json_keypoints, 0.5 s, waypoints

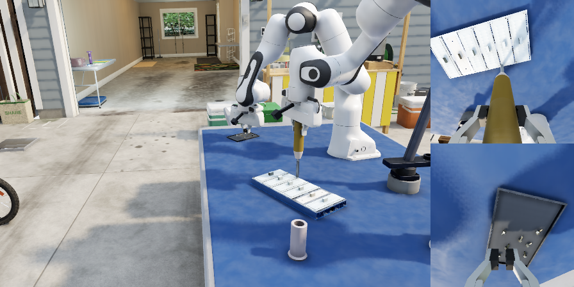R 461 -642 806, 0 0 -100, 68 -74 0, 9. L 356 -81 968, 0 0 -100, 27 -96 0, 35. Camera 710 1048 1322, -5 -94 -33, -100 6 -3
{"right": {"points": [461.1, -641.8, 925.6, 451.1, -631.7, 805.6, 470.7, -653.1, 805.7]}, "left": {"points": [355.7, -80.5, 1088.3, 363.0, -107.0, 968.3, 348.1, -54.4, 968.3]}}

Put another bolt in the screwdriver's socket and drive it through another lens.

{"right": {"points": [460.6, -641.6, 923.4, 454.4, -628.8, 803.3, 466.5, -655.8, 803.5]}, "left": {"points": [355.0, -79.0, 1083.2, 361.3, -101.0, 963.3, 349.1, -58.0, 963.1]}}
